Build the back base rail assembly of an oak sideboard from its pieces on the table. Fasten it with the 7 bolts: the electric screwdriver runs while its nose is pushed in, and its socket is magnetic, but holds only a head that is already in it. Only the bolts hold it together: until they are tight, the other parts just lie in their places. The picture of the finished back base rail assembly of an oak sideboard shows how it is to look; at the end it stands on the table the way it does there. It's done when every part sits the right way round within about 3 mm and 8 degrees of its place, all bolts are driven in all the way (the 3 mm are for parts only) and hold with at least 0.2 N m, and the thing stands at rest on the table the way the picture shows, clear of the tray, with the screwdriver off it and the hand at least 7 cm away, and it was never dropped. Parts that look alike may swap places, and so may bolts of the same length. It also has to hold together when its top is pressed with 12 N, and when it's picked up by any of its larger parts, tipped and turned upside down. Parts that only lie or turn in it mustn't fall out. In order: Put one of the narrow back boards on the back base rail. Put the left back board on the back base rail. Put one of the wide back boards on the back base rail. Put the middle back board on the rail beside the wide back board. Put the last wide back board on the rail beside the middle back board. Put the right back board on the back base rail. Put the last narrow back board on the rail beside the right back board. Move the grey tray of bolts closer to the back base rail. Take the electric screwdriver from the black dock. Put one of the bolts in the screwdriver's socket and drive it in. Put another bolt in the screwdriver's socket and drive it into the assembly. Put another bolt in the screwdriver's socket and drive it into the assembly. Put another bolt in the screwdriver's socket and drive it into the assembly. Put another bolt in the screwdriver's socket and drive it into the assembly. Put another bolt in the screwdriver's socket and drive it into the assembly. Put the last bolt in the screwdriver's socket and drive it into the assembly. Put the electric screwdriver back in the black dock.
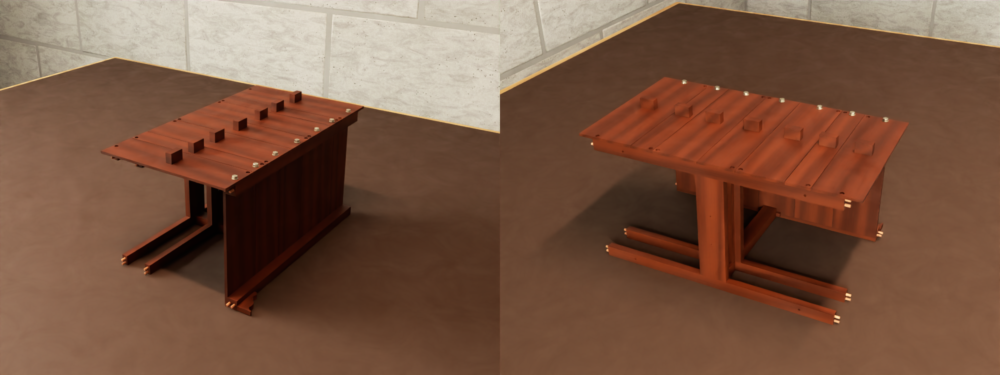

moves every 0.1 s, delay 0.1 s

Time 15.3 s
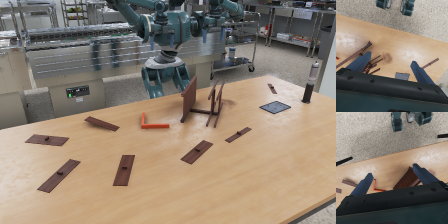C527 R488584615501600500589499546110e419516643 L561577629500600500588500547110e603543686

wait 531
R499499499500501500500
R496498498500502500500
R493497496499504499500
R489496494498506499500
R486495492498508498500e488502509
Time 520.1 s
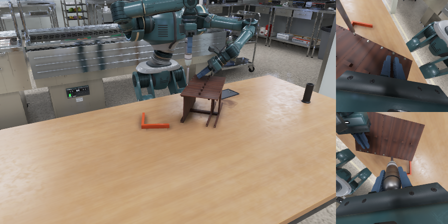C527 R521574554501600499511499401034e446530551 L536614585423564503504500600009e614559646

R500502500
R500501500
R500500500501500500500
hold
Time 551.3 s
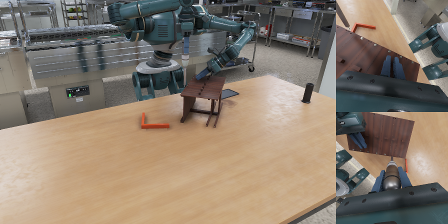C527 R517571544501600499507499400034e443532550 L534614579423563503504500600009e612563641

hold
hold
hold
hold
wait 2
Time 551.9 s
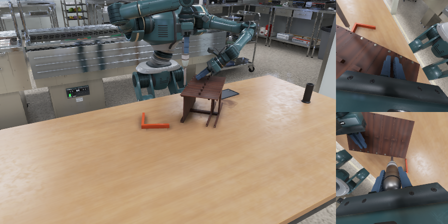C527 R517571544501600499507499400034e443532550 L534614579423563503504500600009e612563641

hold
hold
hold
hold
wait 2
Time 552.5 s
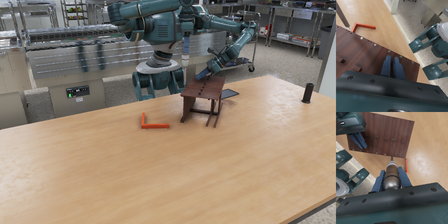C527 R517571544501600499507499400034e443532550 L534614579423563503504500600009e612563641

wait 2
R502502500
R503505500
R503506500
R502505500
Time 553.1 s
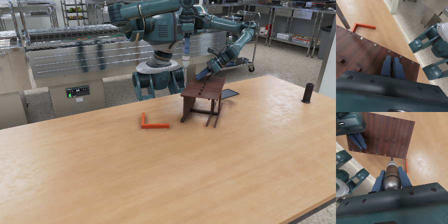C527 R517573544501600499507499400034e443532550 L534614579423563503504500600009e612563641

R501503500
R500502500
R500501500
hold
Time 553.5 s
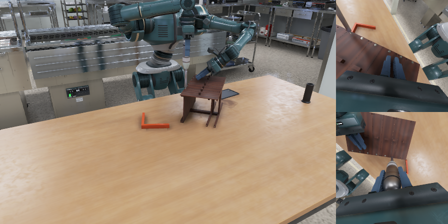C527 R518574545501600499507499400034e443533550 L534614579423563503504500600009e612563641

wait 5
R500500500
R500503500
R501505499
R501506499
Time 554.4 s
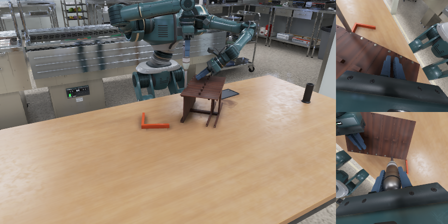C527 R518575545501600499507499400034e443533550 L534614579423563503504500600009e612563641

R501506500
R500506500
R500505500501500500500
hold
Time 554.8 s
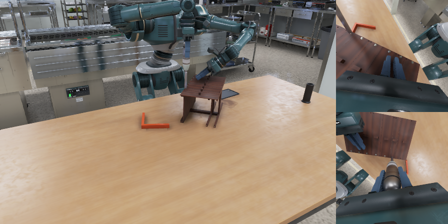C527 R518576545501600498507498400034e443534549 L534614579423563503504500600009e612563641

R501505500
R501506500
hold
hold
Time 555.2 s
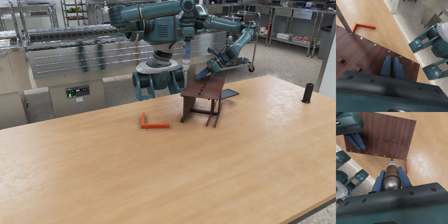C527 R518576545501600499507499400034e443534549 L534614579423563503504500600009e612563641

hold
R500505500
hold
R500506500
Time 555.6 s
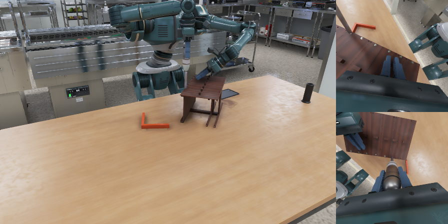C527 R518577545501600499507498400034e443534549 L534614579423563503504500600009e612563641

hold
hold
hold
hold
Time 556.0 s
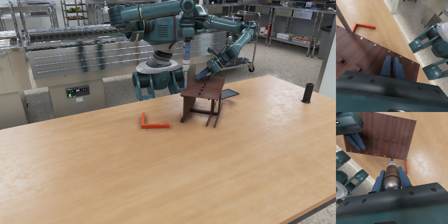C527 R518577545501600498507498400034e443534549 L534614579423563503504500600009e612563641

hold
hold
R500506500
hold
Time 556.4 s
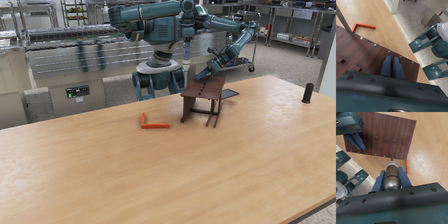C527 R518577545501600499507498400034e443534549 L534614579423563503504500600009e612563641

hold
hold
hold
hold
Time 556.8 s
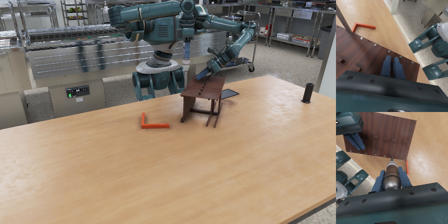C527 R518577545501600499507498400034e443534549 L534614579423563503504500600009e612563641

R501506500
hold
hold
hold
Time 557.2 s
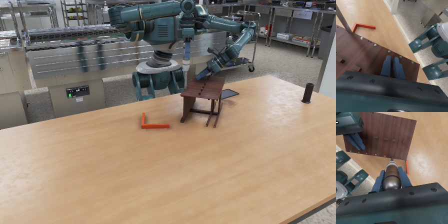C527 R518577545501600499507498400034e443534549 L534614579423563503504500600009e612563641

hold
hold
R500506500
hold
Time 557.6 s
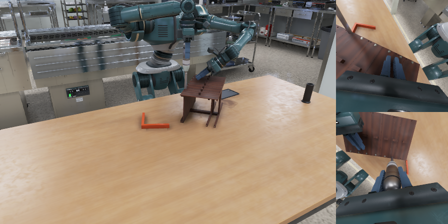C527 R518577545501600499507498400034e443534549 L534614579423563503504500600009e612563641

hold
hold
hold
hold
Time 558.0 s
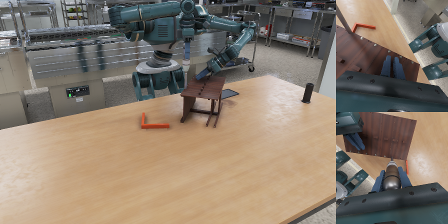C527 R518577545501600499507498400034e443534549 L534614579423563503504500600009e612563641

hold
hold
R500506500
hold
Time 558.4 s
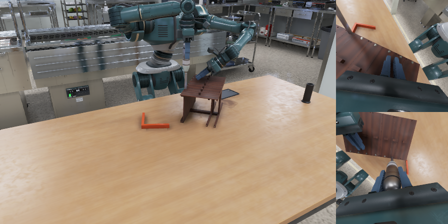C527 R518577545501600499507499400034e443534549 L534614579423563503504500600009e612563641

hold
hold
hold
hold
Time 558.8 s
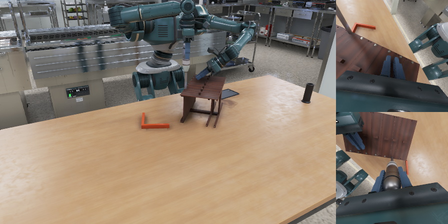C527 R518578545501600499507498400034e443535549 L534614579423563503504500600009e612563641

hold
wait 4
Re509546492
hold
hold
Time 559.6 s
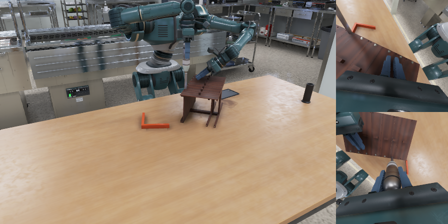C527 R518577545501600498507498400034e445540548 L534614579423564503504500600009e612562641

R500501499e499500500
R500497500
R500494500e498489502
R499491500
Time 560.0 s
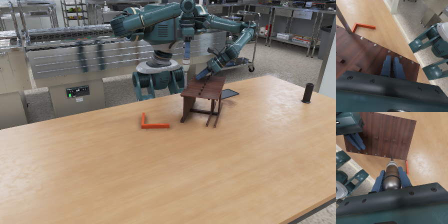C527 R518577544501600499507499400034e445544548 L534614579423563503504500600009e612562641

R496487501e496486502
R495487501
hold
hold
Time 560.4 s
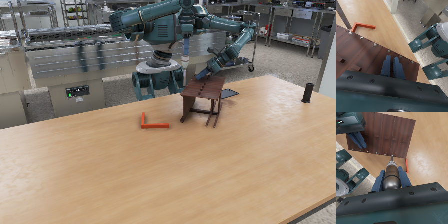C527 R516573545501600499507499400034e444539548 L534614579423563503504500600009e612562641

hold
hold
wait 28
R502495503e501492502 L500503501
R505490507e503483504 L500500501
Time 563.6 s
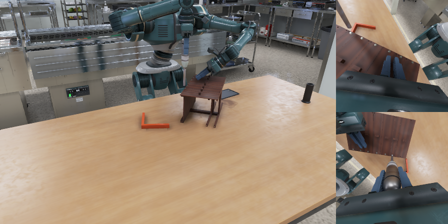C527 R516572545501600499507499400034e444539548 L534614579423563503504500600009e612563641

R511485517e507474507 L501494501
R517482528e514472509 L501486501
R522480537 L503482503500500499500
R525480540 L506483507500500497500
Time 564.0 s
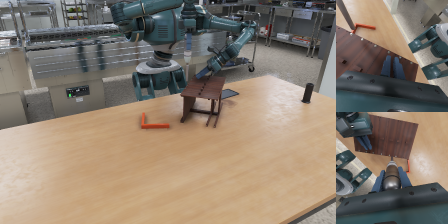C527 R521567551501600500507499400034e447530551 L534612579423564503504500600009e612561642

R526481540 L515488515501499494500
R526482541 L526492524501499489500e512477525
R525482540e529483514 L535495532502499486500
R523483538 L540497537502499484500e513477538
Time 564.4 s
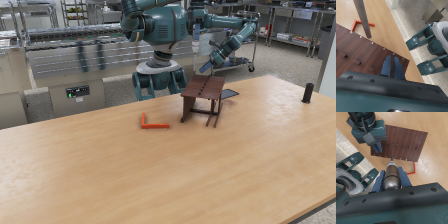C527 R531560568500600499507499400034e459523555 L540606585429571503502498600009e616555648

R518488531 L541501539502498483500
R513489522 L542499538502498483500
R507494512 L542502539502499483500
R503498504 L542502538502499483500
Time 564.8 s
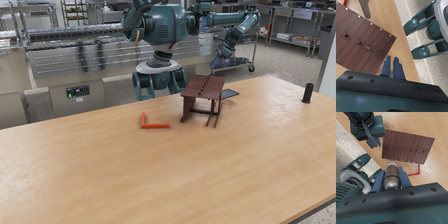C527 R539554582501600499507499400034e469518561 L557605601448585503499496600009e620547665

L542505538502498482500
L542510539502498481500e500499541
L541517538502498479500
L538524534502497478500
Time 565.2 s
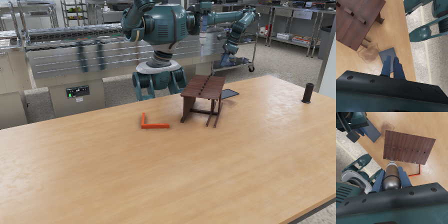C527 R540554583501600499507499400034e470517561 L575608617471596504495495600009e621546683

L535533529501497478500
L531541524501497478500
L523547519501497479500
L515550512501498481500
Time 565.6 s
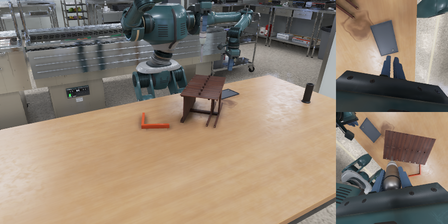C527 R540554583501600499507499400034e470517561 L589621630501600505488495599009e620550693

L510551508500498483500
L507548503499498485500
L504540502499499488500
L502528500500500492500
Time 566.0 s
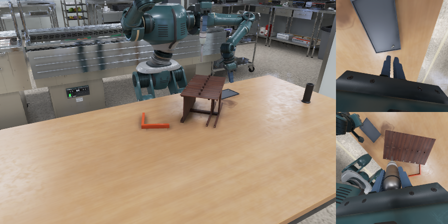C527 R540554583501600499507499400034e470517561 L594642634526596506484498599009e621556684

L501516499500500495500
L500507499
hold
hold
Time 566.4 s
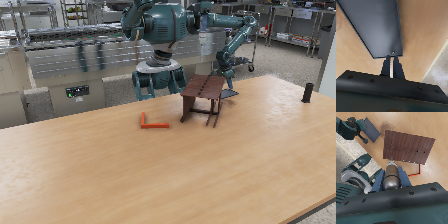C527 R540554583501600499507499400034e470517561 L595650633534594506484500599009e621560677

hold
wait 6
L501503499
L501507499
L501509499
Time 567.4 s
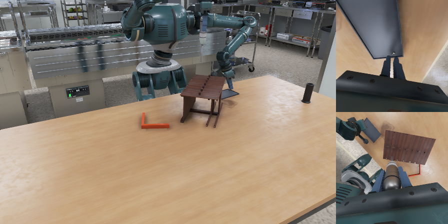C527 R540554583501600499507499400034e470517561 L595651633534594506484500599009e621561677

L500508499
hold
L500502500
L500501500500500500491
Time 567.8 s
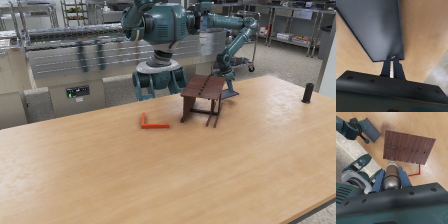C527 R540554583501600499507499400034e470517561 L595653633534594506484500599009e621562675

hold
hold
hold
hold
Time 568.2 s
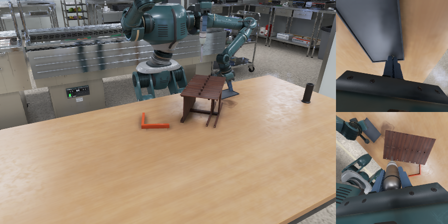C527 R540554583501600499507499400034e470517561 L595653633534594506484499599002e621562675

L500496500
L500491500
L500488500
L500489500
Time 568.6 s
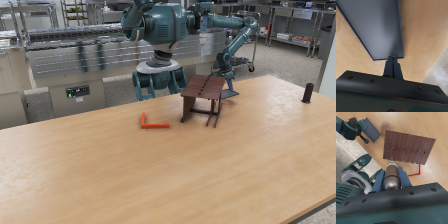C527 R540554583501600499507499400034e470517561 L595651633534594506484500599002e621561676

L500493500
hold
hold
hold
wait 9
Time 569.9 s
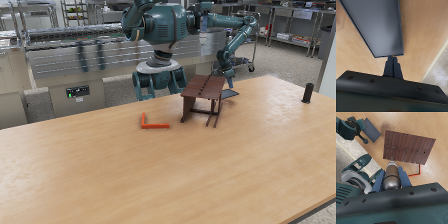C527 R540554583501600499507499400034e470517561 L595649633534594506484500599002e621560677

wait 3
L500499500500500501500
R500499500500495500500 L499492499500500504500
R500499500500490500500 L497482498500500508500
R500499500500488500500 L491471494500501514500
R499498500500489500500e498498501 L485463488500502520500
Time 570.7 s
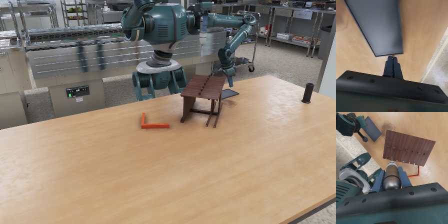C527 R540554583501600500514499401034e470518561 L594645632528596506484499599002e621558681

R499498500500493500500 L477461479500503525500
L471464472500504528500
L466468466500504529500e501490483
L465471464499503528500
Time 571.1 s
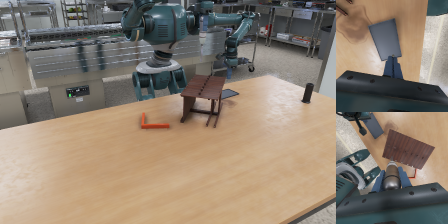C527 R540554583501600500524499403034e470517561 L586630625495600505489494599002e621553685

R500500500 L463475463499503527500
L461477462499503527500
L461478462498502526500
L462478462498502526500e496507468
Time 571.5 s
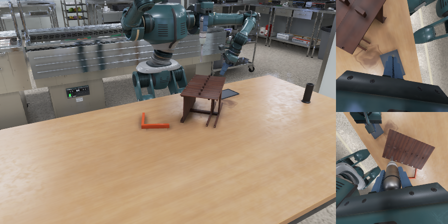C527 R540554583501600500524499403034e470517561 L570618609458590505497493600001e622552674

Re499499501 L461477462498502526500
L462478463497501525500e493513467
L463480467497501522500
L465478470497501520500
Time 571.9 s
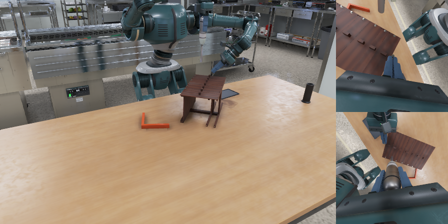C527 R540554583501600500524499403034e470517561 L554609593428569504502496600002e619557660

L471485481499501514500
L479491489499500508500
L489495496
hold
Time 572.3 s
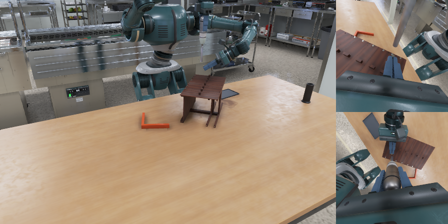C527 R540554583501600500524499403034e470518562 L542602584415553504504500600002e616561650

hold
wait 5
L499500500
hold
hold
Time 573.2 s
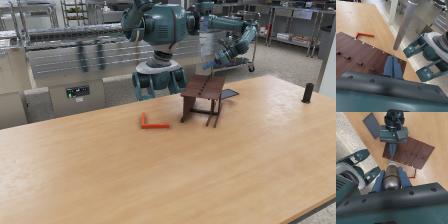C527 R540554583501600500524499403034e470518561 L541602583415552503504500600002e616561650

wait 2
R501502500
R504508500
R505512500
R503510500
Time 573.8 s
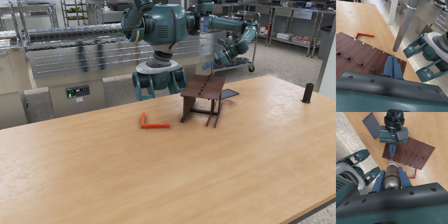C527 R540555583501600500524499403034e470518561 L541602583415552503504500600002e616561650

R501506500 L501499500
hold
R500500500
hold
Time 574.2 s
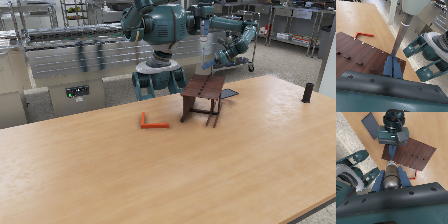C527 R541559582501600500524499403034e471520561 L542602583415552503504500600002e616561650

R500500501
hold
R499500501
R499499500
R499500499
R500501499
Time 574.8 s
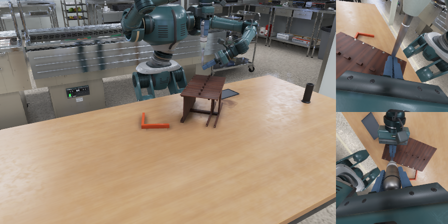C527 R541559583501600499524499403034e471520561 L542602583415552503504500600002e616561650

R501501500
hold
hold
hold
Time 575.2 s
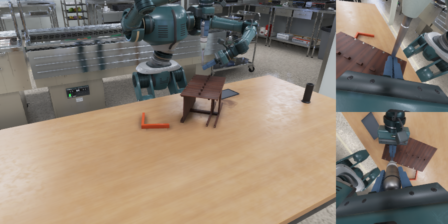C527 R541559583500600500524500403034e471520561 L542602583415553503504500600002e616561650

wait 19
L499500500500500500514
L499500500500500500508
hold
hold
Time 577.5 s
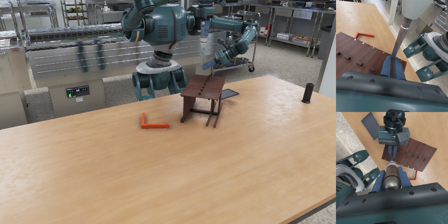C527 R541559583501600500524499403034e471520561 L541602583415553503504500600009e616561650

R500495500
R500489500
R498486498
R495488493
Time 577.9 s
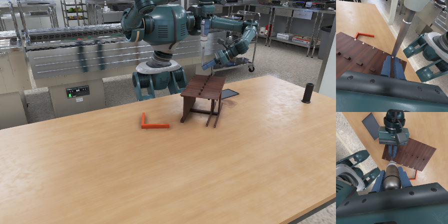C527 R541557582501600500524500403034e471519561 L541602583415553503504500600009e616561650

R490494483 L497503497500500499500
R483501471 L491508491500500497500
R477506462 L484514484500500493500
R474509458 L479519478500500490500
